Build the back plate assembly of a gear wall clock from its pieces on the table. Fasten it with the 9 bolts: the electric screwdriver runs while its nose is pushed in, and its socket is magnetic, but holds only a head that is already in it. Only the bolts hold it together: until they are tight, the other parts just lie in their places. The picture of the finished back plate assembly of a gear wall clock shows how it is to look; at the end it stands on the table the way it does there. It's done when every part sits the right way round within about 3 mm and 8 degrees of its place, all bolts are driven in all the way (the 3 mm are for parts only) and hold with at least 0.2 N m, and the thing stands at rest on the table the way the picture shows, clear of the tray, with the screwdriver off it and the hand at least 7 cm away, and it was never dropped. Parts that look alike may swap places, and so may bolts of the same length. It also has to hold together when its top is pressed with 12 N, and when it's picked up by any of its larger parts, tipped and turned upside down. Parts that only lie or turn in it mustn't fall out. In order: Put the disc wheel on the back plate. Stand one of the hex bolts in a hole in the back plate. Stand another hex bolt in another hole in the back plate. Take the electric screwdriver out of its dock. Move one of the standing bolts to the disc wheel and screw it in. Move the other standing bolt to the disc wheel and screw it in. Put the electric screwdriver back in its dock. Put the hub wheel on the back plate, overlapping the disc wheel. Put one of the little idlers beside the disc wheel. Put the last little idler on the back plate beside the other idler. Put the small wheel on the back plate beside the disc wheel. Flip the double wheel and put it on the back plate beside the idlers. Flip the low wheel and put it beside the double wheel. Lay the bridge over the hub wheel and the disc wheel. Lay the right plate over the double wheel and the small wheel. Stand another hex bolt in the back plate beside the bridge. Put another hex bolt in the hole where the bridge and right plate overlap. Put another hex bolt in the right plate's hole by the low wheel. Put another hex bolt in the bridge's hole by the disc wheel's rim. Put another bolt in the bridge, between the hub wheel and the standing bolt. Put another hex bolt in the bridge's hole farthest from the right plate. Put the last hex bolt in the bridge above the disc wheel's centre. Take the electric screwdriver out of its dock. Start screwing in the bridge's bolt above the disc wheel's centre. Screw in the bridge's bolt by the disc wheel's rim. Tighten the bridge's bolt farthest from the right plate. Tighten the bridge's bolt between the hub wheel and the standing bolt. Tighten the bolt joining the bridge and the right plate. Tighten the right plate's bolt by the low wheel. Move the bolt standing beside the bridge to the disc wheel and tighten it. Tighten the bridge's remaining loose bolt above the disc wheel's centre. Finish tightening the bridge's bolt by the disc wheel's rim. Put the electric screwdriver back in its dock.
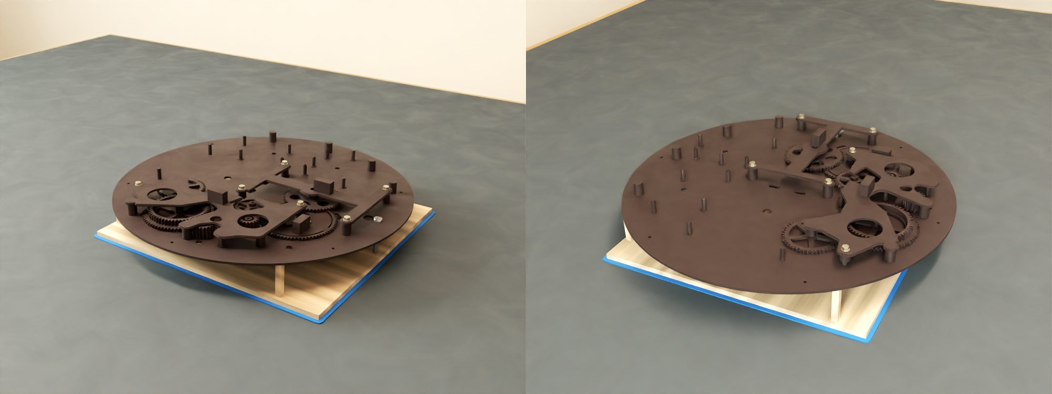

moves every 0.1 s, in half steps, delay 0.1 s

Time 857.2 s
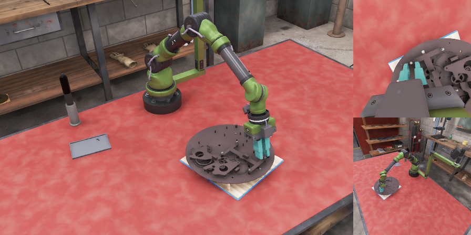C537 R561716481513597479413501451017e511623546

hold
hold
hold
hold
hold
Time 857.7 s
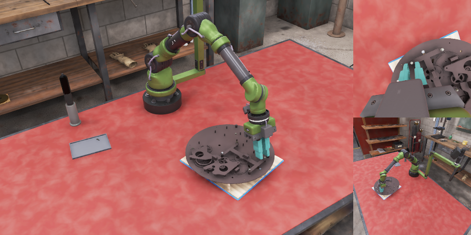C537 R561716481513597479413501451017e511623546

hold
hold
hold
hold
hold
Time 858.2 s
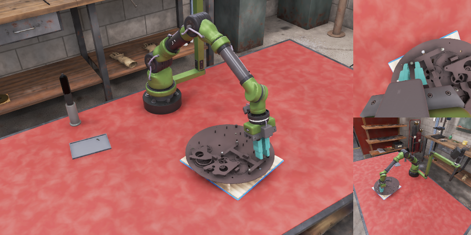C537 R561716481513597479413501451017e511623546

hold
hold
hold
hold
hold
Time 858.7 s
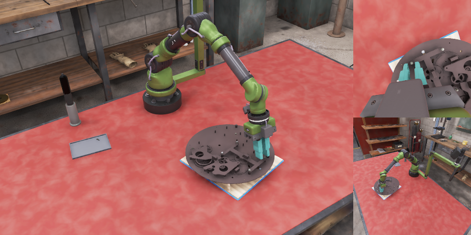C537 R561716481513597479413501451017e511623546

hold
hold
hold
hold
hold
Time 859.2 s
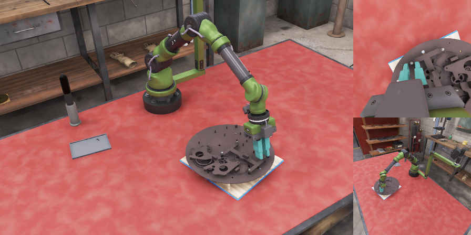C537 R561716481513597479413501451017e511623546

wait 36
R499494498
R496484498
R483470503
R466464510
R444472516
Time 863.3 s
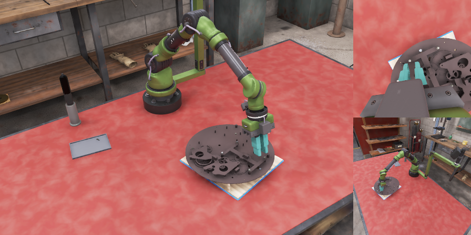C537 R557710482513597479413501451017e507619549

R427484522
R412492525
R404496527
R402500528
R402502528
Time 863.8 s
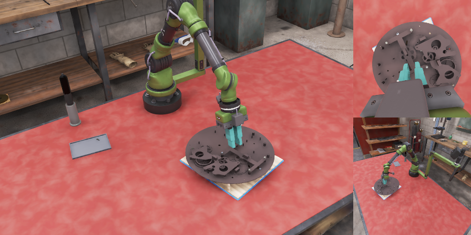C537 R533708489513597479413501451017e493608556

R403500526501502502500
R403498526501506502500
R402502524500518500500
R399504523500532500500
R398502526501550502500
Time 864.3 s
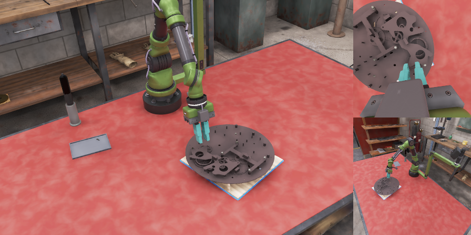C537 R506708496510597477407501463017e481602565

R399500528501564502500
R397500527503570501500
R396502525503574501500
R399502530504576500500
R403502533506574499500
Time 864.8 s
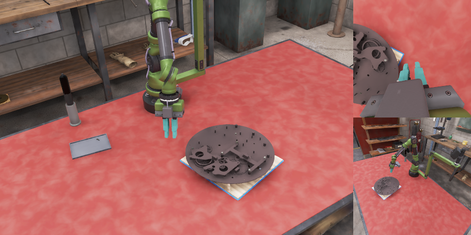C537 R478709504495597478404502528017e475599573

R403502533511574495500
R403500533516576492500
R403500530516576488500
R402500528514574484500
R402500528513574483500
